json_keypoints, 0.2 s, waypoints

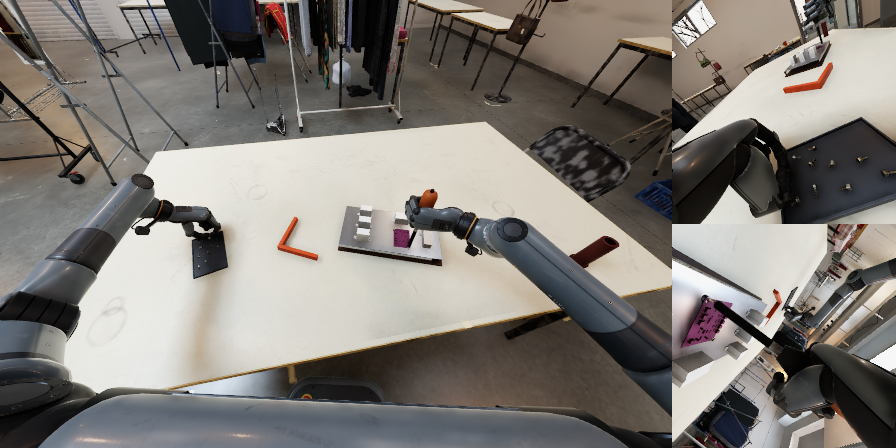R 571 -185 174, 96 25 -10, -26 96 -7, 0, tips 38 57 106, 24 36 71, 6 35 70, -12 32 65. L 551 429 7, -10 -17 -98, -57 82 -8, 0, tips 17 -39 107, 24 -51 109, 6 -44 71, -13 -40 63. Base. Camera 127 3 601, 64 2 -77, 4 -100 0
{"right": {"points": [455.3, -215.4, 185.8, 573.4, -194.5, 174.7, 568.2, -175.2, 173.4], "thumb": [37.7, 56.9, 105.8], "index": [24.0, 36.3, 70.8], "middle": [5.6, 35.4, 69.8], "ring": [-12.4, 31.8, 65.0]}, "left": {"points": [562.7, 449.2, 124.9, 545.1, 437.4, 6.3, 556.5, 421.0, 7.9], "thumb": [17.4, -38.8, 106.7], "index": [24.3, -50.8, 108.6], "middle": [5.6, -44.1, 70.9], "ring": [-13.2, -40.3, 63.0]}, "base": [0.0, 0.0, 0.000]}

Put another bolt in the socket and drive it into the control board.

{"right": {"points": [455.3, -215.4, 185.1, 573.4, -194.5, 174.4, 568.2, -175.2, 173.0], "thumb": [36.8, 60.4, 104.1], "index": [24.9, 46.5, 57.0], "middle": [6.6, 45.4, 58.2], "ring": [-13.4, 43.6, 53.0]}, "left": {"points": [561.8, 449.2, 138.0, 544.0, 437.4, 19.4, 555.5, 421.1, 21.0], "thumb": [18.0, -40.8, 105.9], "index": [24.3, -48.0, 106.8], "middle": [5.6, -44.0, 69.7], "ring": [-13.1, -40.2, 61.8]}, "base": [0.0, 0.0, 0.001]}
